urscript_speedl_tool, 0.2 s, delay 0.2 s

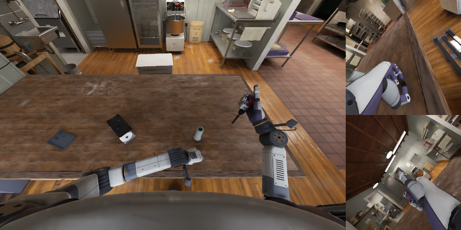R 293 365 388, -87 -21 44, 47 -16 87, 0, tips 68 94 80, 22 40 75, 5 33 61, -12 30 58, -27 40 69. L 118 700 201, -1 99 12, -96 3 -29, 11, tips 17 -29 106, 18 -66 108, 6 -44 71, -10 -41 63, -22 -40 57. Base. Head 0 52. Camera 698, 0 79 61, 100 0 0

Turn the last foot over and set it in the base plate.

speedl(in_tool([0.000, 0.000, 0.000, 0.00, 0.00, 0.00]), a=5) # right
rq_move(255) # right
set_thumb([0.000, 0.000, 0.000]) # right
set_index([0.000, 0.000, 0.000]) # right
set_middle([0.000, 0.000, 0.000]) # right
set_ring([0.000, 0.000, 0.000]) # right
set_little([0.000, 0.000, 0.000]) # right
speedl(in_tool([-0.014, -0.001, -0.009, 0.03, -1.00, 0.01]), a=5) # left
rq_move(224) # left
set_thumb([0.000, 0.000, 0.000]) # left
set_index([0.000, 0.000, 0.000]) # left
set_middle([0.000, 0.000, 0.005]) # left
set_ring([0.000, 0.000, 0.000]) # left
set_little([0.000, 0.000, 0.000]) # left
set_base([0.000, 0.000, 0.00])
set_head([0.00, 0.00])
